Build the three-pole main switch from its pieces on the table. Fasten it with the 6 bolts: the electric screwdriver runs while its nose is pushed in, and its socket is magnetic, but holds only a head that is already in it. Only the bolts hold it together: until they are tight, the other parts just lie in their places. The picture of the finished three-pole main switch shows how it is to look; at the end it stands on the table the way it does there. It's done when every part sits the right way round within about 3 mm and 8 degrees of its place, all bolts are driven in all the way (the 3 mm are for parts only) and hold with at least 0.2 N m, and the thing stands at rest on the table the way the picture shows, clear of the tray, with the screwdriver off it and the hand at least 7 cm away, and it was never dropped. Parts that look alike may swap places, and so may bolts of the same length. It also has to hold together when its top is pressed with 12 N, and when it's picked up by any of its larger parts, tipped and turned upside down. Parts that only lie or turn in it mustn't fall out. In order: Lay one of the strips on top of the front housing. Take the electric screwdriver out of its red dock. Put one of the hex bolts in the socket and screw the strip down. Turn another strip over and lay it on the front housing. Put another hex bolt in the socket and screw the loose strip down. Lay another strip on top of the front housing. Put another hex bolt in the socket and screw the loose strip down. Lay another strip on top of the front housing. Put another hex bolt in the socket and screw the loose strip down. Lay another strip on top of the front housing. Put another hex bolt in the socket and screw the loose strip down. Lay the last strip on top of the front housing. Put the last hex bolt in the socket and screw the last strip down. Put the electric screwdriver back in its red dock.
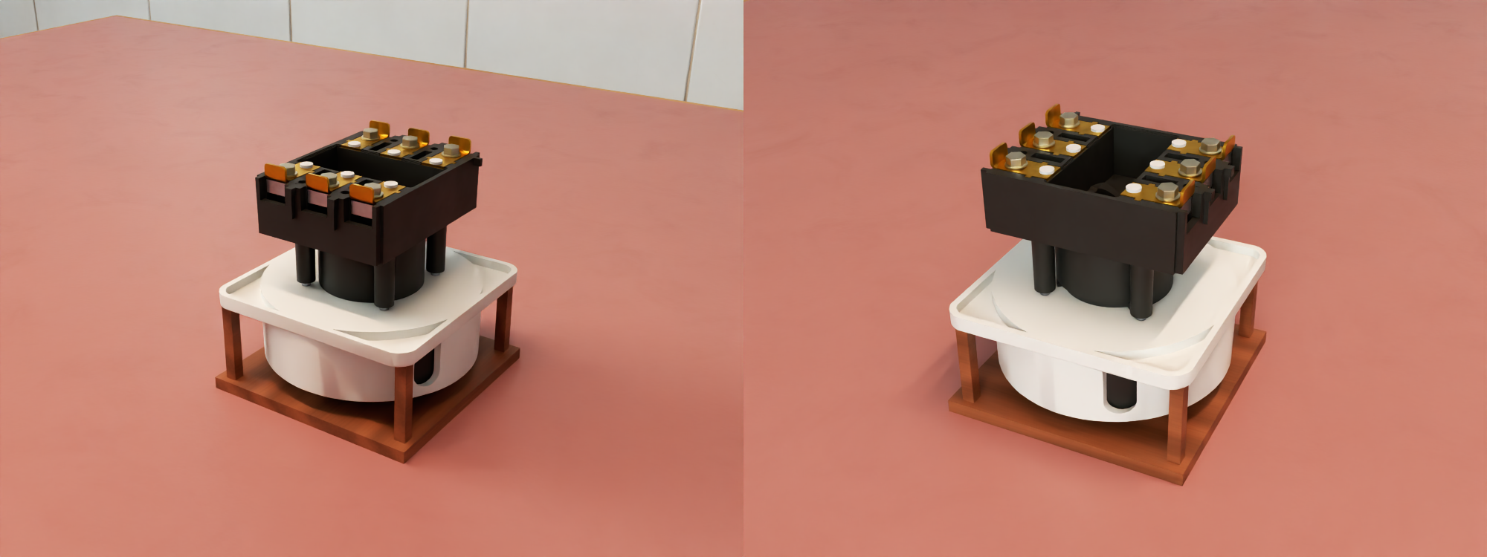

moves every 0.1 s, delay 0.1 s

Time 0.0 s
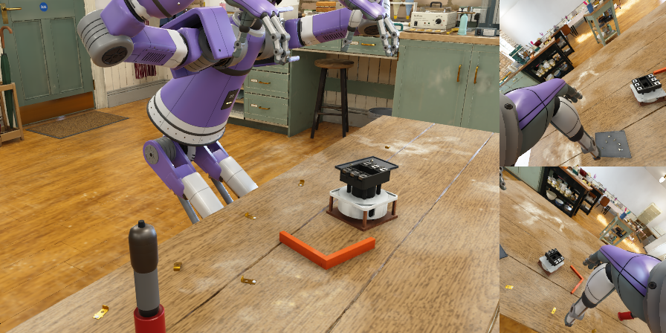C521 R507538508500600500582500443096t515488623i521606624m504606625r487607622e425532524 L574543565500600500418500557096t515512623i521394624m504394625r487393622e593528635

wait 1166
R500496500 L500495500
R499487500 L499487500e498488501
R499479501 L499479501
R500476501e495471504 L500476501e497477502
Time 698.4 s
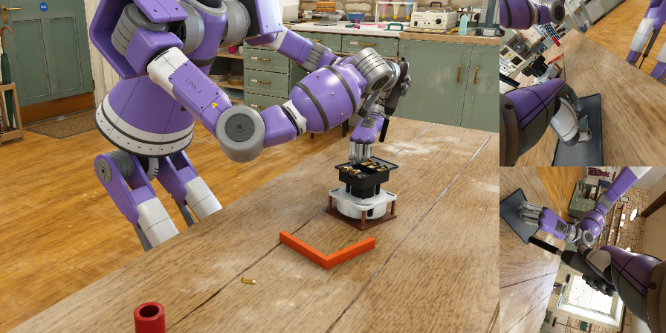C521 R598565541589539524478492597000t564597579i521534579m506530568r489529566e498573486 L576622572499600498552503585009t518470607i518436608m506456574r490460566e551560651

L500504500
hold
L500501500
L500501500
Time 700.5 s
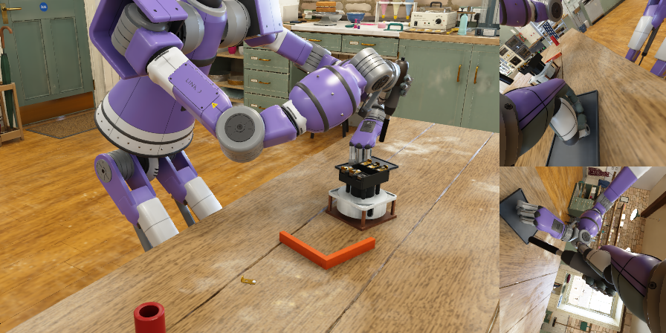C521 R598565541589539524478492597000t564597579i521534579m506530568r489529566e498573486 L576625572499600498553503585000t518463604i519443605m507456568r490460560e550562650

Lt500498500i500502500m500500497
L500501500500500499500t500497500i500502500m500500497r500499498
Li500502500m500500497r500499498
Lt500498499i500503500m500499498
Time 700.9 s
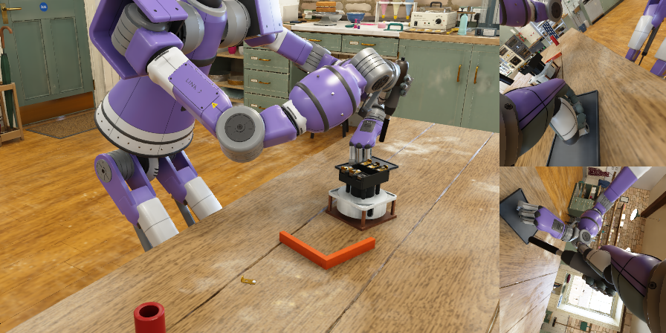C521 R598565541589539524478492597000t564597579i521534579m506530568r489529566e498573486 L576625572499600498553502585000t518461604i519445605m507456564r490459557e550561650

Lt500497499r499499499
Lr499499499
Li501503499
Lr500499500
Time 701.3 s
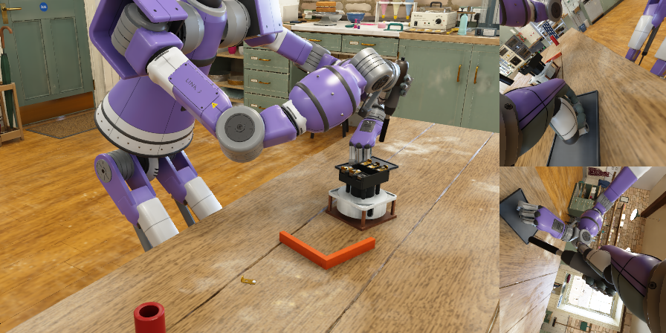C521 R598565541589539524478492597000t564597579i521534579m506530568r489529566e498573486 L576624572499600498553502585000t518460605i519445606m507455563r489457556e550561650

Li501504499
hold
Lt500496498i500505498
Lt501490494i501510494m500500501r500501501
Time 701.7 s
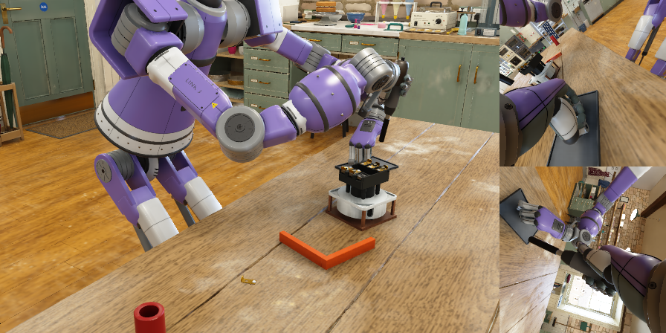C521 R598565541589539524478492597000t564597579i521534579m506530568r489529566e498573486 L576624572499600498552502585000t518460605i520446607m507455563r489457556e550561650

Lt503483490i503515490
Lt503482488i503516488
Lt504481488i502516489m500500499
Lr500499499
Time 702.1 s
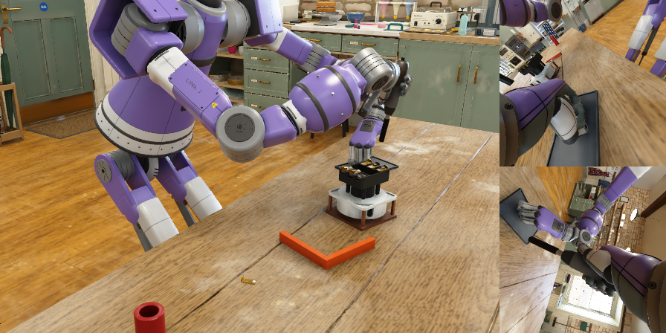C521 R598565541589539524478492597000t564597579i521534579m506530568r489529566e498573486 L576624572499600498553502585000t516460605i519447606m507455564r489458557e550561650

hold
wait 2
L500499500
L500496500
L500494500i504517488
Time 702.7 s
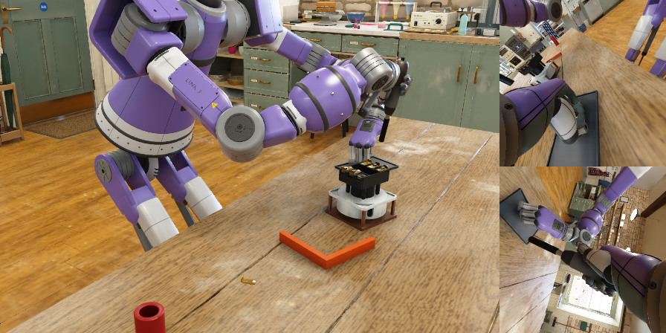C521 R598565541589539524478492597000t564597579i521534579m506530568r489529566e498573486 L576624573499600498553502585000t516459605i519447607m507455563r489457556e550561650

L500493500
hold
hold
hold
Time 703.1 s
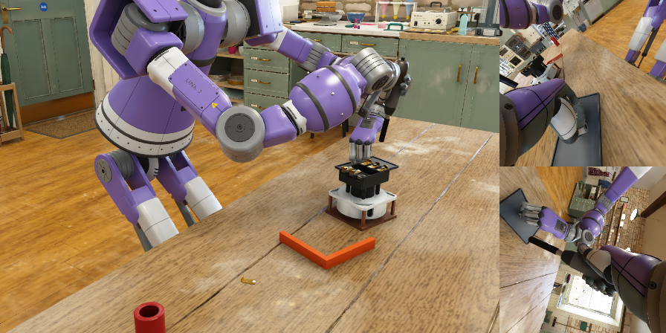C521 R598565541589539524478492597000t564597579i521534579m506530568r489529566e498573486 L576622573499600498553502585000t516459605i519447607m507455563r489457556e550560651

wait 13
L500499500
L500492498
L501484495499501499500
L501483493496505495500
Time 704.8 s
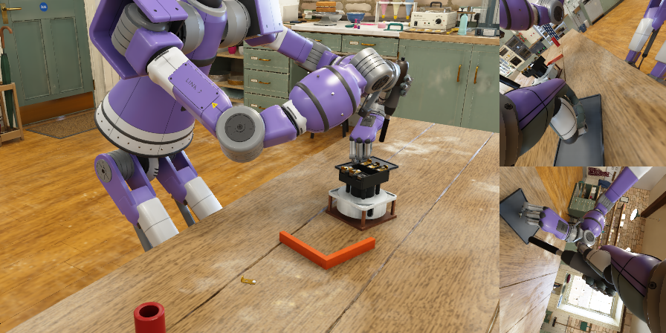C521 R598565541589539524478492597000t564597579i521534579m506530568r489529566e498573486 L576620572500600498553502585000t516459605i519447607m507455563r489457556e551560651

L500487493493508491500
L500491493491510489500
L500492492489510488500
L501493493489510489500e497492507
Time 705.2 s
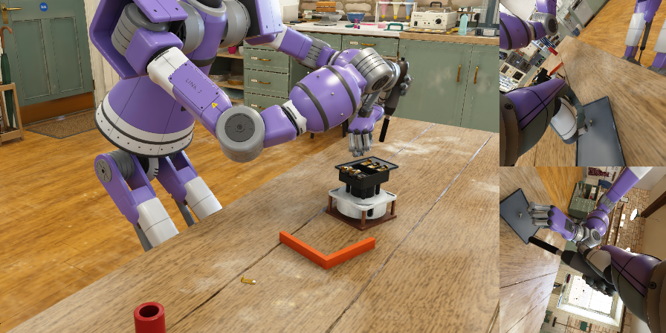C521 R598565541589539524477492597000t564597579i521534579m506530568r489529566e498573486 L577614568512598486563503578000t516459605i519447607m507455563r489457556e551557652

L501494493488511489500t506482487
L501495493488511490500
L501495493488510490500
L501495493487510491500t505482488
